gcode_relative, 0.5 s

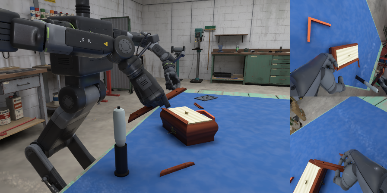R 443 -205 216, 14 77 -62, 65 -54 -53, 8, tips 18 31 106, 18 64 108, 6 45 63, -10 43 56, -22 42 51. L 369 175 200, -3 -99 -16, -54 -12 83, 20, tips 17 -22 107, 17 -71 108, 6 -44 75, -10 -40 66, -22 -40 59. Base. Camera 639 -885 401, -35 91 -24, 93 36 -1

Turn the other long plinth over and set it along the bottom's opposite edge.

T1 G91 G1 X13.1 Y103.3 Z5.7 A15.1 B5.6 C-0.2 S0.0
T1 M100 (thumb) -0.4 -1.1 0.9
T2 G91 G1 X-1.9 Y-20.0 Z-10.1 A-7.2 B4.2 C1.5 S19.7
